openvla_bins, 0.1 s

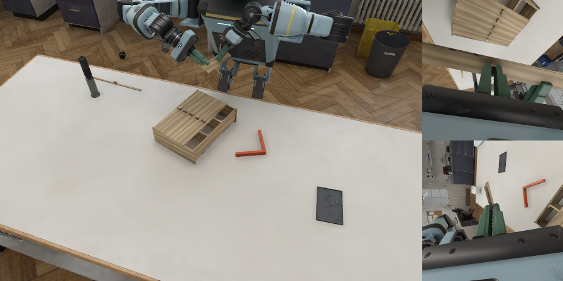R -22 -283 1202, 76 64 4, -56 64 52, 3. L 33 -328 1289, -56 64 52, -32 42 -85, 7. Base. Camera 1107, -2 -66 -75

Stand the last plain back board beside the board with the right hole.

128 128 128 128 128 128 54 128 128 128 128 128 128 1 128 128 128
